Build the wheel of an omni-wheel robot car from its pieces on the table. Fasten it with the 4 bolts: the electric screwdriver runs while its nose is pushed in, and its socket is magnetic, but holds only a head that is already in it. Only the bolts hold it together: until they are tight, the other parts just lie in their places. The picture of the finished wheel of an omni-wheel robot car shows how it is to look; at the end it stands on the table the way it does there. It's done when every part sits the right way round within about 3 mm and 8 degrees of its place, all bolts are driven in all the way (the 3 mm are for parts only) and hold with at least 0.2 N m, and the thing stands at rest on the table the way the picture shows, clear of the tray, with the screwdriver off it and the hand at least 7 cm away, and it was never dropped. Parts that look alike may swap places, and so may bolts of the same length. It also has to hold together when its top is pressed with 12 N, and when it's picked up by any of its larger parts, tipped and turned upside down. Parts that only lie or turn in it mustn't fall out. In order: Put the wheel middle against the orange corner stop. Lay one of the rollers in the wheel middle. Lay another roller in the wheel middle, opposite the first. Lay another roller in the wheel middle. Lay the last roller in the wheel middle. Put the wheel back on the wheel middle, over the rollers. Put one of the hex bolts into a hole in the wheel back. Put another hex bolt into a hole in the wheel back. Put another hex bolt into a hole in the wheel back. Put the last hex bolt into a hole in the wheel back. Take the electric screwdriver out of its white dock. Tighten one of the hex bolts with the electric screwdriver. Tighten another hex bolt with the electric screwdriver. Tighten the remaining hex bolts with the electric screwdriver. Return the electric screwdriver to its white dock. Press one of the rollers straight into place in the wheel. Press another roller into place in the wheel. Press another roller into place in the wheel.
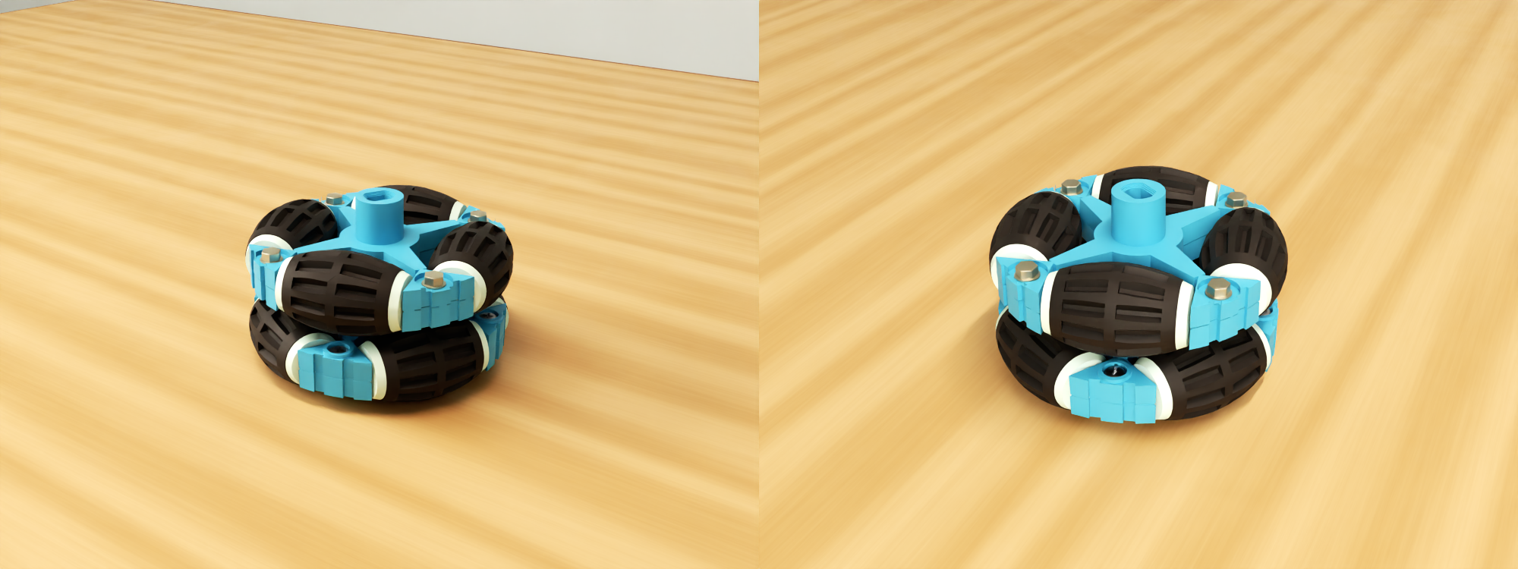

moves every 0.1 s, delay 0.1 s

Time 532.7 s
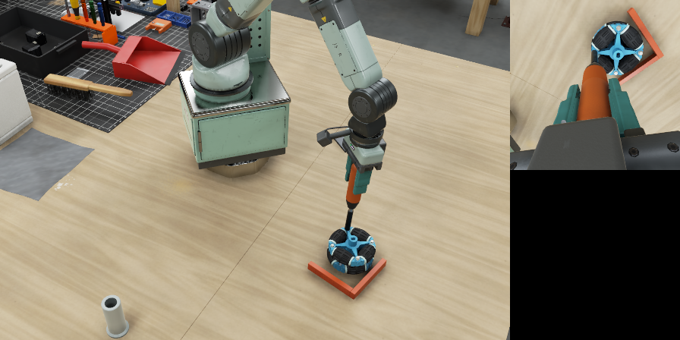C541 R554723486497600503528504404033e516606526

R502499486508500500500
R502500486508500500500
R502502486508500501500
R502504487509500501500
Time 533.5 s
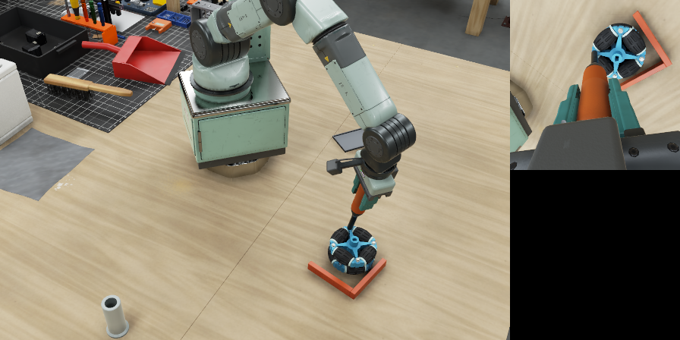C541 R556723476494596529528529408033e516620510

R500506494505500501500
R500503495503500501500
R501496496
R501491498500501500500
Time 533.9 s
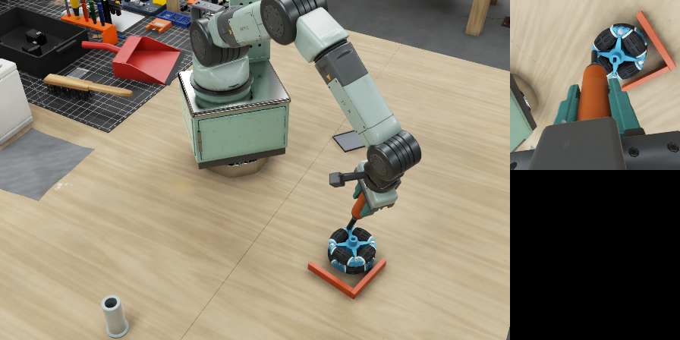C541 R557724473493592538528539412033e517627504

R500486499
R500485500501500501500
R500489499
hold
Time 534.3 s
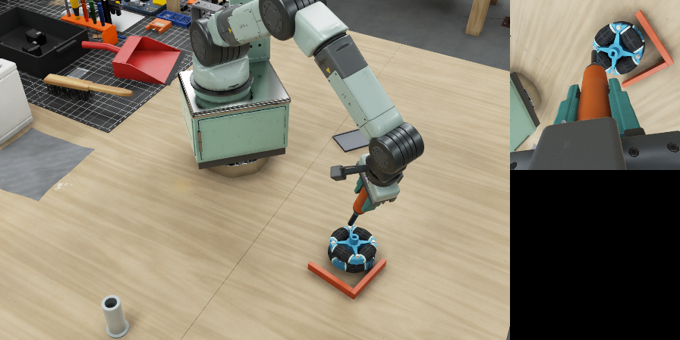C541 R557719472493592538527539412033e516625505

R500499500
hold
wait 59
R500499499
R500497497496500499500
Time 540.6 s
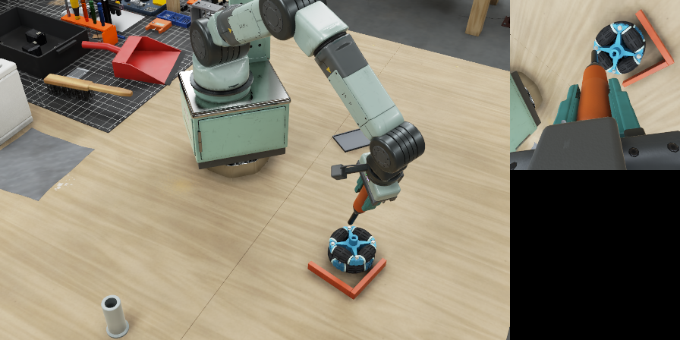C541 R557719472493592538527539412033e516625505

R499495494491500498500
R498493490484499497500
R497492486479499497500
R498494485479499497500
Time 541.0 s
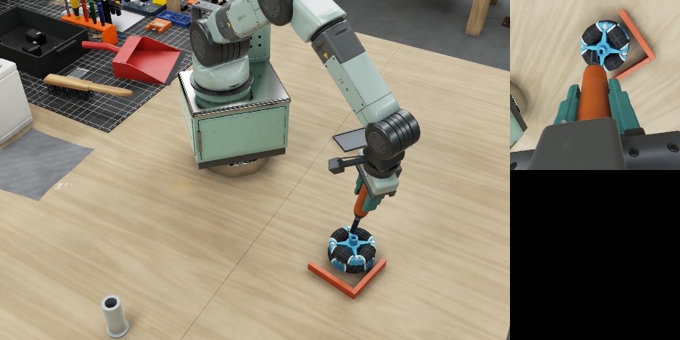C541 R556717469496598522528522407033e515620509

R499498487482499498500
R500504493489500499500
R500508498496500499500
R499507500
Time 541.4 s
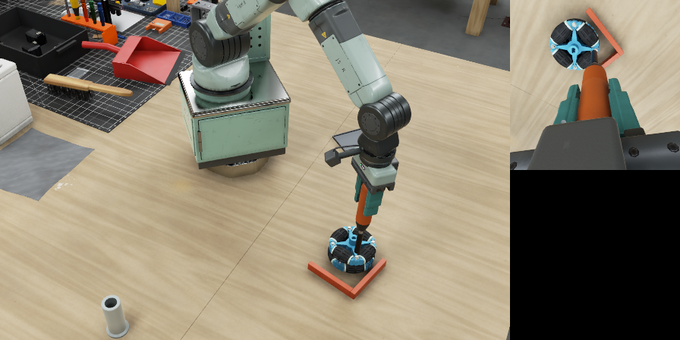C541 R556717465498600500529501404033e515613517

hold
R500499500
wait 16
R500499499
R501500498
R501501498
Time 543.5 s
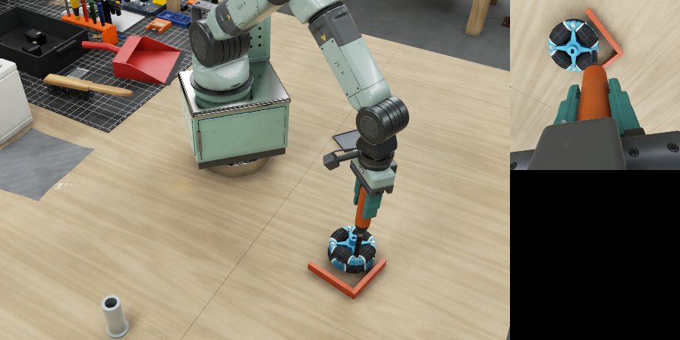C541 R556719465498600500530500404033e515613516

R500503499
R500504500
R500505500
R500506500
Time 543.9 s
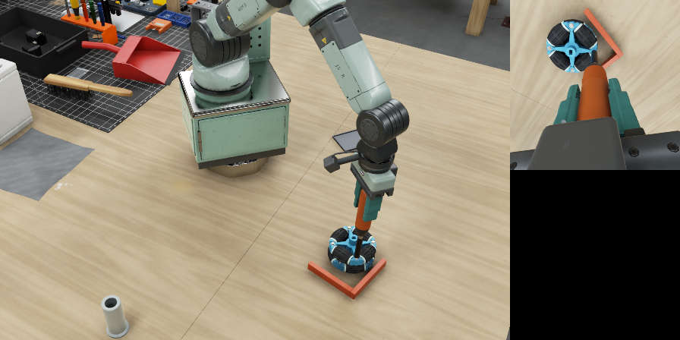C541 R556721464499600500530500404033e515614515

hold
R500503500499501500500
R500502500
R500503500
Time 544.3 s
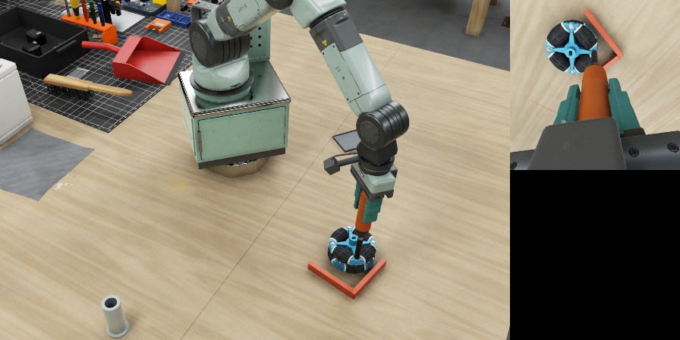C541 R556722464499600500529501404033e516615515

hold
R500503500
R500504500500500500500
hold
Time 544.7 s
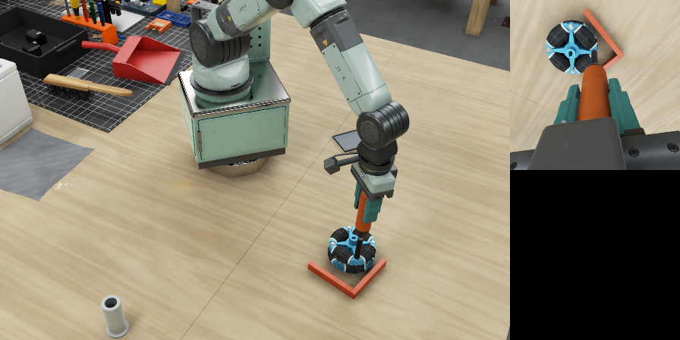C541 R556722464498600500529500404033e516615515

hold
hold
R500504500
hold
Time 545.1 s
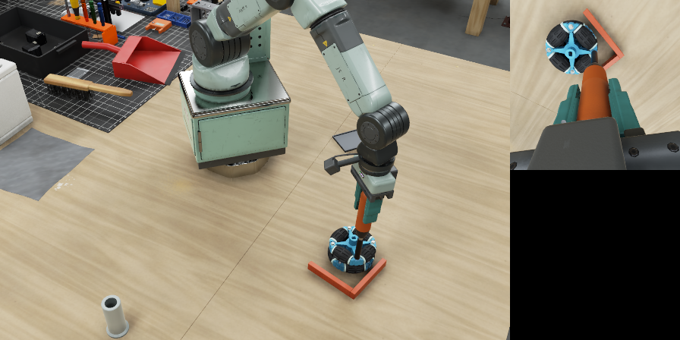C541 R556722464498600500529501404033e516615515

R500503500500501500500
hold
R499504500
hold
